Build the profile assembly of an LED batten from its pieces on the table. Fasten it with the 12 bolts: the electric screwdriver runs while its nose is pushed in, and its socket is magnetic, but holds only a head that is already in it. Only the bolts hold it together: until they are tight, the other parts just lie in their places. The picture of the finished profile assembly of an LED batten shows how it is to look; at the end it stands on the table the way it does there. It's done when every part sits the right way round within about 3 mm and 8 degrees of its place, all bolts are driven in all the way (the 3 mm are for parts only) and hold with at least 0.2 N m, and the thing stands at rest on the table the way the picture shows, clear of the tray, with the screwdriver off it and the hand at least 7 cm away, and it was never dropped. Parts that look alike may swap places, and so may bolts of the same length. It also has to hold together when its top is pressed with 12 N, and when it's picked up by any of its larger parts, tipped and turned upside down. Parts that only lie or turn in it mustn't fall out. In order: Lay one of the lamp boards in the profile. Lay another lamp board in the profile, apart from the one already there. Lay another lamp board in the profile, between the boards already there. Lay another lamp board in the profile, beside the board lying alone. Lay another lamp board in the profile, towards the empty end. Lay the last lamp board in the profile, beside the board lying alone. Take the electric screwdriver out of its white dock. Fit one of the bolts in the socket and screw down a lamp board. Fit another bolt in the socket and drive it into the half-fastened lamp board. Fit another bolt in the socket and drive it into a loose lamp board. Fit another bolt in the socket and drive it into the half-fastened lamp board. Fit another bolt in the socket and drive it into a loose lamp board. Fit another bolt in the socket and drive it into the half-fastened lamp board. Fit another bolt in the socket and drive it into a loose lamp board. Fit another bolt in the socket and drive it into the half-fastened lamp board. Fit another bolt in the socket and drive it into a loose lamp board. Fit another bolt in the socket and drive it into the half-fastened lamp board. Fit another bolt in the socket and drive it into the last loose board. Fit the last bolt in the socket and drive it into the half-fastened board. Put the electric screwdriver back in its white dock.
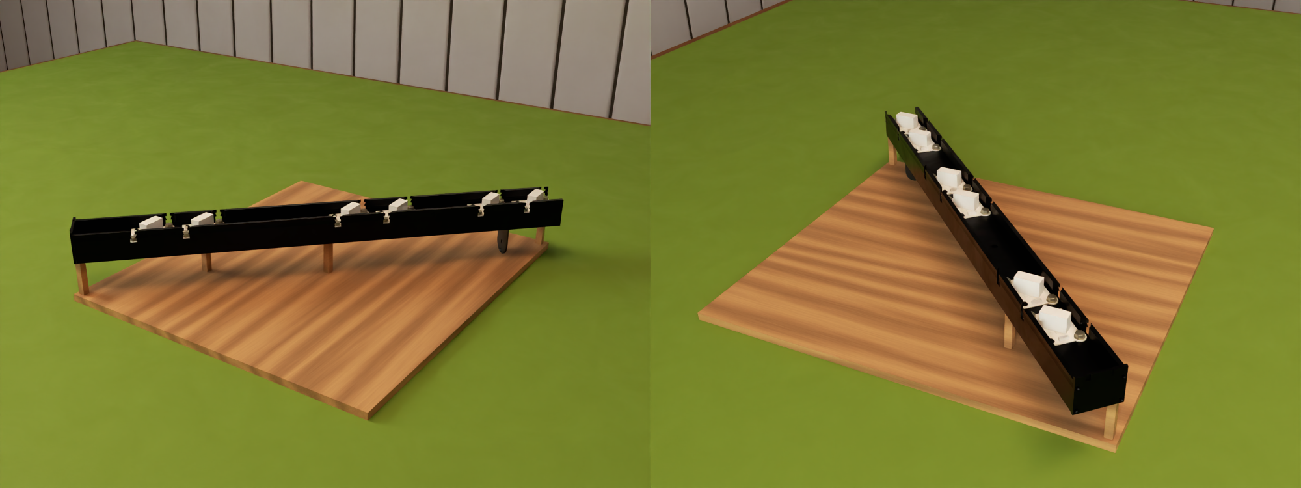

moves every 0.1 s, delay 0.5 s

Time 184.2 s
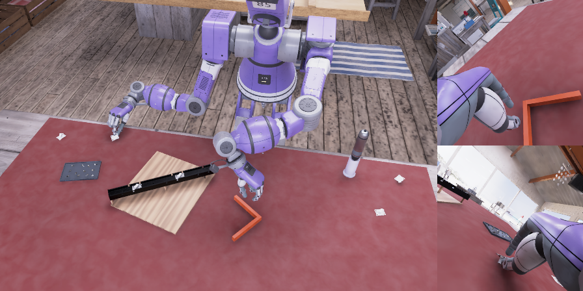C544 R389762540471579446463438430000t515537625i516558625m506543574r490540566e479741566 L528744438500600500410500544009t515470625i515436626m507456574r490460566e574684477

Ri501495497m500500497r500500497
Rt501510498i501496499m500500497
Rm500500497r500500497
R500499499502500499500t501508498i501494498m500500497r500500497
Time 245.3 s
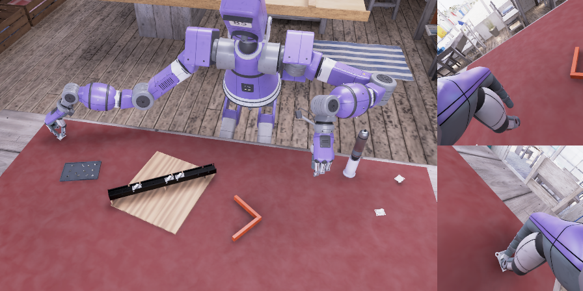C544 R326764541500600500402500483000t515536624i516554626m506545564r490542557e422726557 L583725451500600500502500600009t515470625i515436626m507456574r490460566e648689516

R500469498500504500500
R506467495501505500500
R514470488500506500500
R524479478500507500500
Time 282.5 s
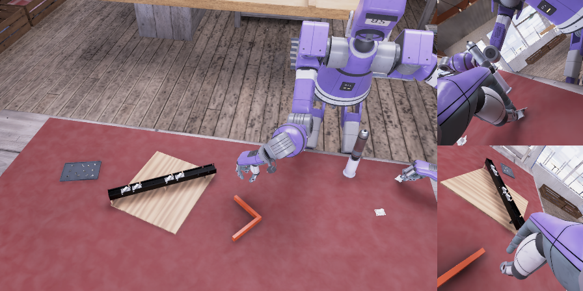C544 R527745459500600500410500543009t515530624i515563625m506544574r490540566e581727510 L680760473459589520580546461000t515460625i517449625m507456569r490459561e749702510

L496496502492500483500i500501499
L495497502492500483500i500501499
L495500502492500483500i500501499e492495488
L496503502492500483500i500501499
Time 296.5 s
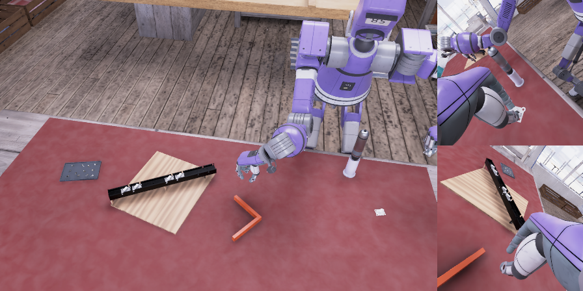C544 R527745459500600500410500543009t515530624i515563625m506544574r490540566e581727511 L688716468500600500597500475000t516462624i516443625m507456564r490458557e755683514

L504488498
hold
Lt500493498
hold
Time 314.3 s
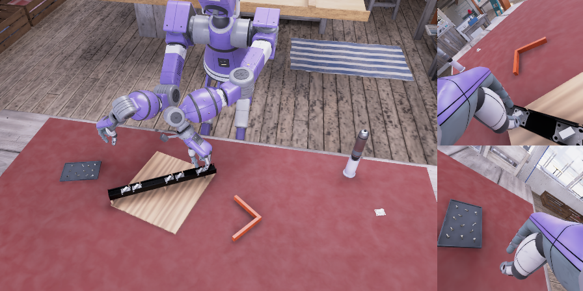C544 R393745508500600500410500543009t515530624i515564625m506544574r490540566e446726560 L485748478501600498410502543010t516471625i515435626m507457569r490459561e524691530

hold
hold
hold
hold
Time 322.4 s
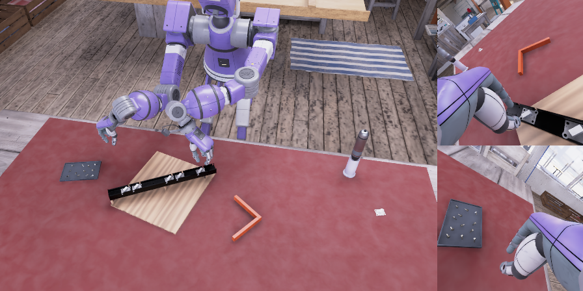C544 R393745508500600500410500543009t515530624i515564625m506544574r490540566e446726560 L486745480500600500410500543009t515471625i515436626m506457574r490460566e528690529

B515526500
B517528500
B519531500
B520533500
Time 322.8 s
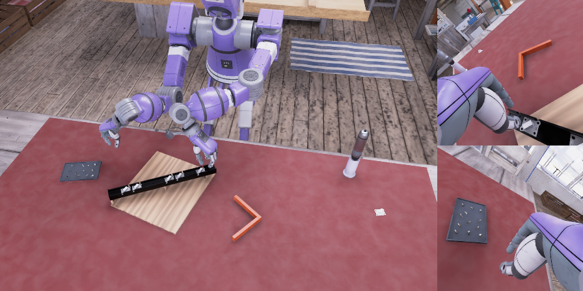C544 R397745504500600500410500543009t515530624i515564625m506544574r490540566e450726556 L491745476500600500410500543009t515471625i515436626m506457574r490460566e532690525

B521535500
B522537500
B522537500
B522537500
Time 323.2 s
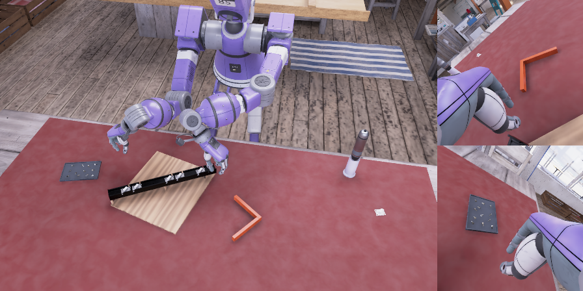C544 R407745495500600500410500543009t515530624i515564625m506544574r490540566e460726548 L501745467500600500410500543009t515471625i515436626m506457574r490460566e541690517

B522537500
B522536500
B520534500
B519533500
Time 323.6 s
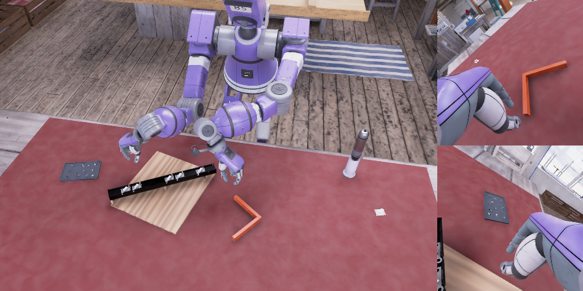C544 R421745482500600500410500543009t515530624i515564625m506544574r490540566e473726535 L514745454500600500410500543009t515471625i515436626m506457574r490460566e555690504

B518531500
B518530500
B516526500
B514523500
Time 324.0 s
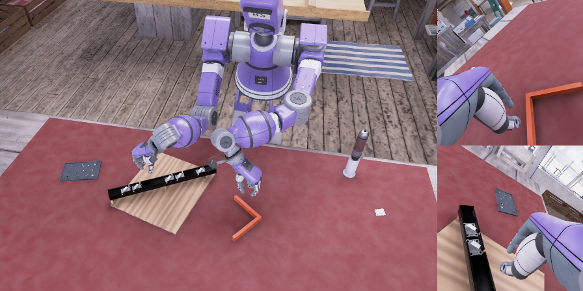C544 R435745469499600500410500543009t515530624i515564625m506544574r490540566e487726522 L529745441500600500410500543009t515471625i515436626m506457574r490460566e569690491

B512520500
B509516500
B507512500
B504507500
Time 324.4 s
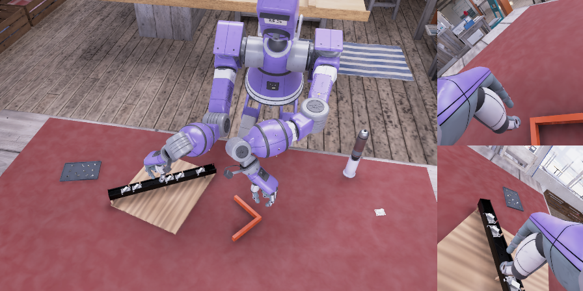C544 R447745459499600500410500543009t515530624i515564625m506544574r490540566e499726512 L540745431500600500410500543009t515471625i515436626m506457574r490460566e581690481

B502503500
hold
hold
hold
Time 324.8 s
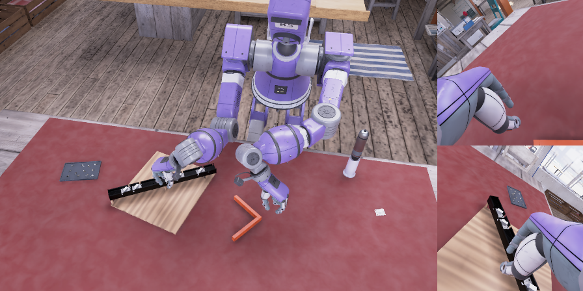C544 R454745452499600500410499543009t515530624i515564625m506544574r490540566e507726504 L547745425500600500410500543009t515471625i515436626m506457574r490460566e589690473

hold
hold
hold
hold
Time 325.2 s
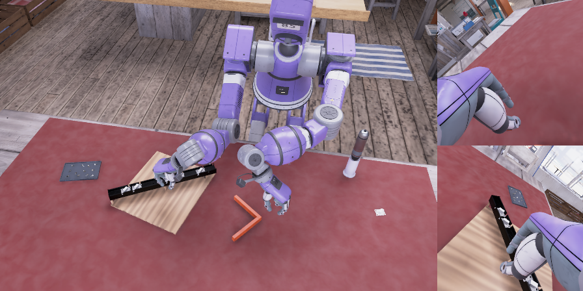C544 R455745451500600500410500543009t515530624i515564625m506544574r490540566e509726503 L548745424500600500410500543009t515471625i515436626m506457574r490460566e590690472

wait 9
L504500499500503500500
L509499497500508500500
L517498493500516500500
L524497491500523500500
L530497490500526500500
L532496489500528500500
L531496490501529500500e555490500
L530497491501528500500
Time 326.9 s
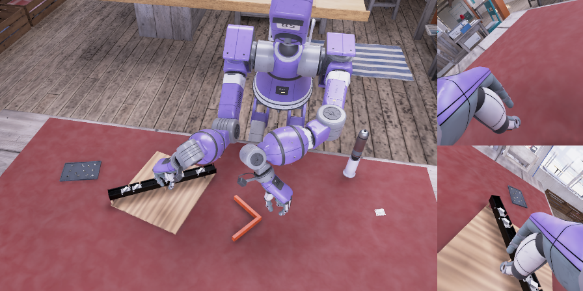C544 R455745451500600500410500543009t515530624i515564625m506544574r490540566e509726503 L550744423500600500413500549009t515471625i515436626m506457574r490460566e594690471

L531497491500528500500
L530497492500528501500
L531498493500528501500e548494516
L531499495500529500500
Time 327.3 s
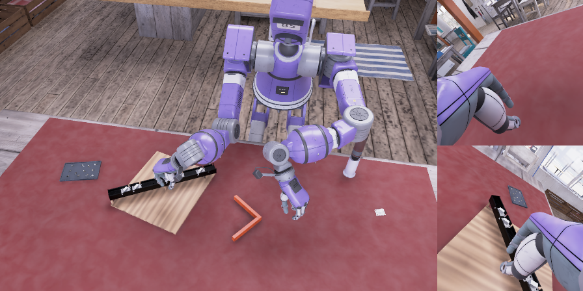C544 R455745451500600500410500543009t515530624i515564625m506544574r490540566e509726503 L562743419500600499438501578009t515471625i515436626m506457574r490460566e616688468

L530499497500529500500
L531501498501529500500
L530500500501528501500
L530501501500528501500
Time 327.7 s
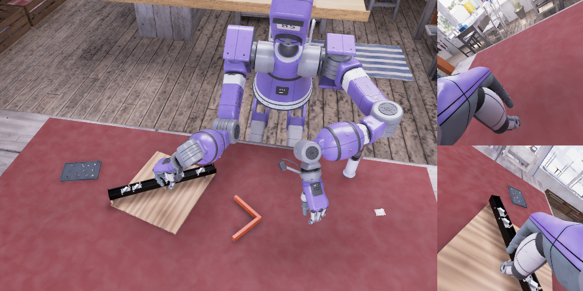C544 R455745451500600500410500543009t515530624i515564625m506544574r490540566e509727503 L576742415500600500477500597009t515471625i515436626m506457574r490460566e639685471

L530501503500528500500
L531502506500529500500
L530503508501529500500
L530504508501529500500
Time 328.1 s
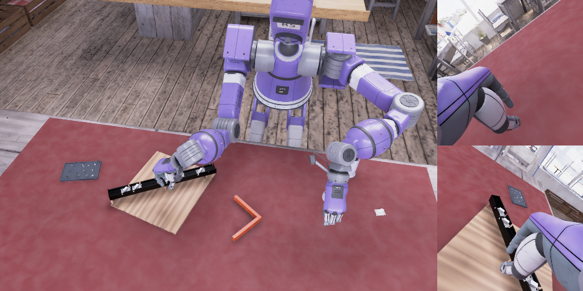C544 R455745451500600500410500543009t515530624i515564625m506544574r490540566e509726503 L589741413501600500521500598009t515471625i515436626m506457574r490460566e657683479

L529503510500529500500
L530503513500530500500
L529503515500529500500
L528505516501529500500e502502502
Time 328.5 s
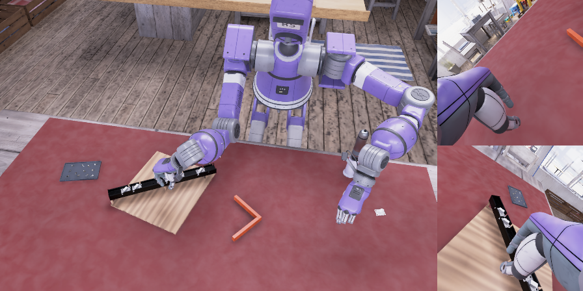C544 R455745451500600500410500543009t515530624i515564625m506544574r490540566e509726503 L602742415500600500560500580009t515471625i515436626m506457574r490460566e668684488

L528505516501530500500
L527504516500529499500
L528505516500530499500
L528506516501530499500
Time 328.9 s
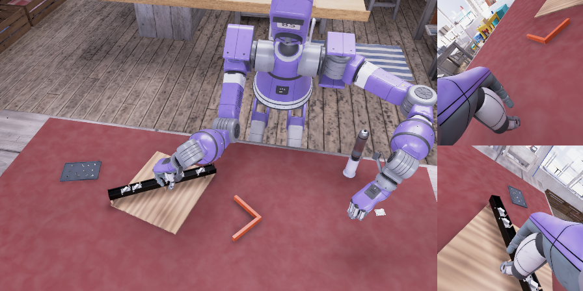C544 R455745451500600500410500543009t515530624i515564625m506544574r490540566e509726503 L616743420500600500589500547009t515471625i515436626m506457574r490460566e673686493

L527509514501530499500
L525511512501529499500
L522516509501528499500e485503486
L520519506501527499500
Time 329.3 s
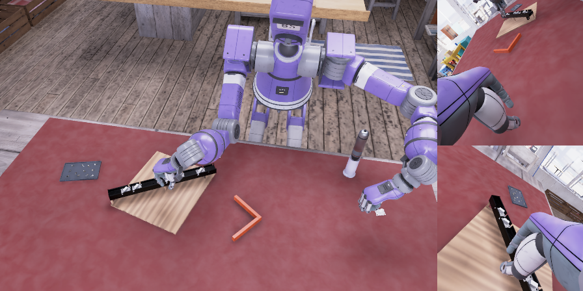C544 R455745451500600500410500543009t515530624i515564625m506544574r490540566e509727503 L628745427500600499600500504009t515471625i515436626m506457574r490460566e673688493

L514516503500521498500
L509512502500514498500
L505507501501507498500
hold
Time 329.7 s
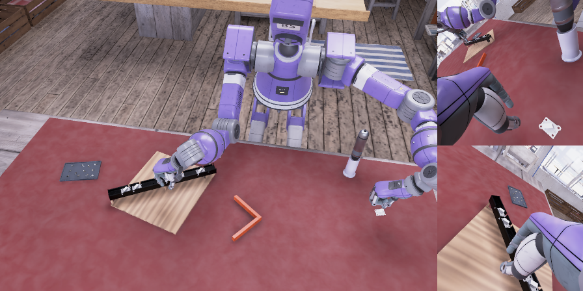C544 R455745451500600500410500543009t515530624i515564625m506544574r490540566e509727503 L640748433499600499592501461009t515471625i515436626m506457574r490460566e670690490

hold
hold
hold
hold
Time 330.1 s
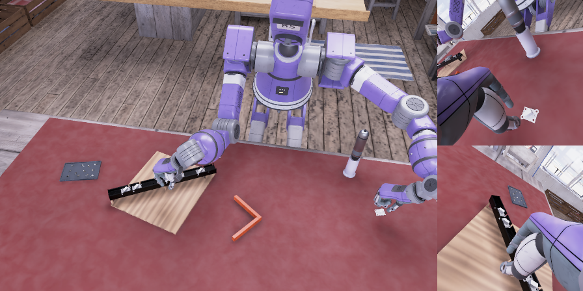C544 R455745451500600500410500543009t515530624i515564625m506544574r490540566e509727503 L647755434499600499575500434009t515471625i515436626m506457574r490460566e664692485

hold
hold
hold
hold
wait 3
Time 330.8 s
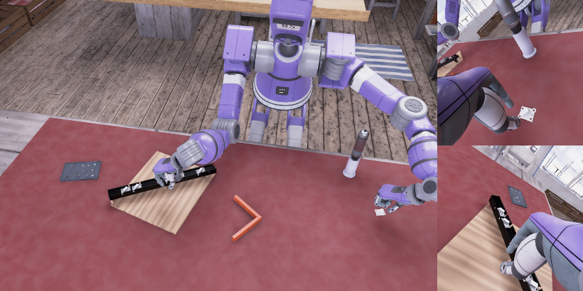C544 R455745451500600500410500543009t515530624i515564625m506544574r490540566e509727503 L647756434501600500574500433009t515471625i515436626m506457574r490460566e663692485

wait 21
L500504503
L501508506
L502511507499501501500
L502513507
L500514505500500500500
L500512503
L500509501
L500505500
